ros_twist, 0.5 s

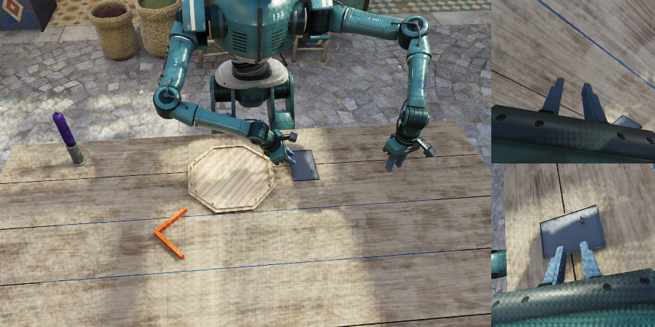R 394 93 72, -15 60 -79, 98 2 -18, 24. L 494 421 113, 0 0 -100, 34 -94 0, 30. Base. Camera 1289 -153 1064, -66 6 -75, 9 100 0

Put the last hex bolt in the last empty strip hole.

right_twist: {linear: {x: 0.020, y: 0.120, z: -0.040}, angular: {x: 0.39, y: -0.28, z: 0.13}}
right_gripper: {position: 0.024}
left_twist: {linear: {x: 0.000, y: 0.000, z: 0.000}, angular: {x: 0.00, y: 0.00, z: 0.00}}
left_gripper: {position: 0.030}
cmd_vel: {linear: {x: 0.000, y: 0.000}, angular: {z: 0.000}}
